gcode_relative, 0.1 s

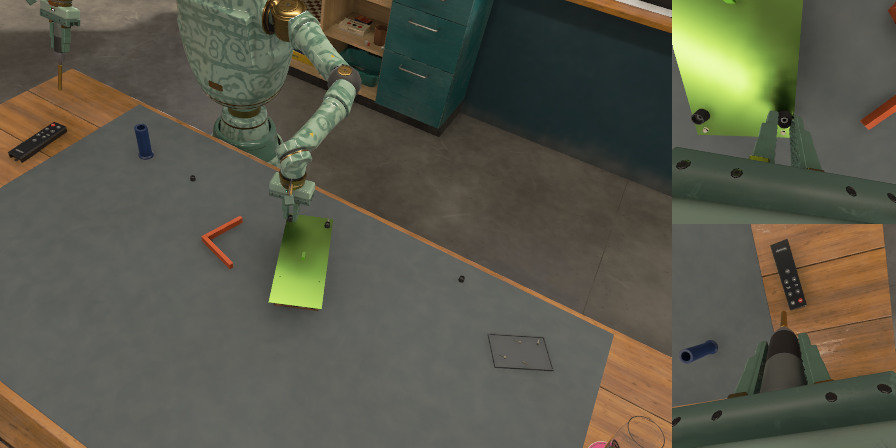R 471 -315 1047, 30 0 -95, -1 -100 0, 33. L 511 538 861, 0 0 -100, 24 -97 0, 15. Base. Camera 1423 1088 1930, -64 -29 -71, -50 86 9

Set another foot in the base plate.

T1 G91 G1 X0.0 Y0.0 Z0.0 A0.0 B0.0 C0.0 S23.4
T2 G91 G1 X-1.2 Y-0.2 Z-2.2 A0.0 B0.0 C0.0 S11.9
